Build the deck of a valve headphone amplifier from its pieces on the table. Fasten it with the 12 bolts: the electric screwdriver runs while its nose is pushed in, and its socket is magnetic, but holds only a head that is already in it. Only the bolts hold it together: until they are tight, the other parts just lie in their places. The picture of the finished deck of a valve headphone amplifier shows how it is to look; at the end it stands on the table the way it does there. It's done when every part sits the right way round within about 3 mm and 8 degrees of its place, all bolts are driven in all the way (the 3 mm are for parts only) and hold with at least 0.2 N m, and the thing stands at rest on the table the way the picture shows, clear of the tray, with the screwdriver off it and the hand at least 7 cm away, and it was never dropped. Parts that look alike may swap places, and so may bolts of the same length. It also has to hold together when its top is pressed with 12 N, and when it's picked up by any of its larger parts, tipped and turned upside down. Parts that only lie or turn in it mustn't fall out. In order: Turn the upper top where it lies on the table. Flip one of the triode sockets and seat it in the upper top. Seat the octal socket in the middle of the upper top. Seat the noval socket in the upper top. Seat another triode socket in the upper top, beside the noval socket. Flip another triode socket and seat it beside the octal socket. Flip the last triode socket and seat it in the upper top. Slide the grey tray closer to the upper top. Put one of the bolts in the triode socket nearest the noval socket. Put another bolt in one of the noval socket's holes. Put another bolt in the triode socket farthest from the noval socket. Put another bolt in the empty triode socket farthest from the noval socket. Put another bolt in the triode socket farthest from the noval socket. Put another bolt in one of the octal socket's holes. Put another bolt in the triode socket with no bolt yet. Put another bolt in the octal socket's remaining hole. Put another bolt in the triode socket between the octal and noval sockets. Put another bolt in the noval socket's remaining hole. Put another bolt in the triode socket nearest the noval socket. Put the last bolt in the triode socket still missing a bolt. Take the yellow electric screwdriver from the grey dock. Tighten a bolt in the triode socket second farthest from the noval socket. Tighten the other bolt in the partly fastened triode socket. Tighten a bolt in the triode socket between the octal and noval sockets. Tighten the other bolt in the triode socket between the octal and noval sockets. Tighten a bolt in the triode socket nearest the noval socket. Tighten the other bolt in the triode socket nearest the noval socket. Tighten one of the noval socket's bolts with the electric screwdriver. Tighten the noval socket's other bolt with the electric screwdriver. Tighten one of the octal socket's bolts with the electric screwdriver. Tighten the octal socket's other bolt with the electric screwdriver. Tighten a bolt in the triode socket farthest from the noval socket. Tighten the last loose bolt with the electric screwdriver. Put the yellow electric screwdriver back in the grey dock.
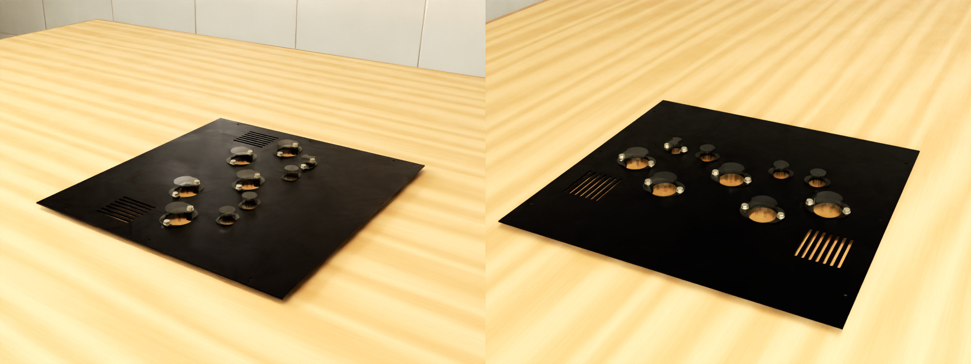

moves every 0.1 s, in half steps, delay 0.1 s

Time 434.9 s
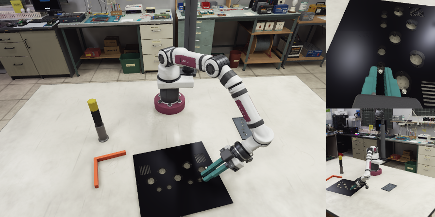C537 R530661357427567484478499597011

R563466552541496468500
R578476566550492457500
R582486570551490451500
R582490570551488449500
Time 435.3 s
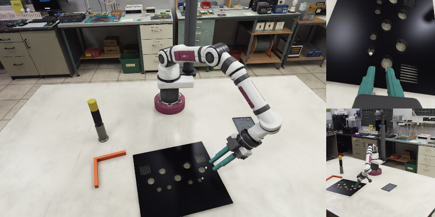C537 R541654366443582499472482594018

R582492568549486446500
R582494566548484442500
R582498566546484442500
R582502564544484440500
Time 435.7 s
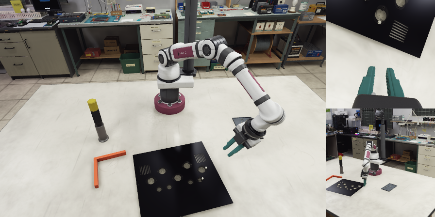C537 R558652380474593524453466581018

R580506564542486438500
R578506566540488438500
R580508570538488435500
R582510570535492433500
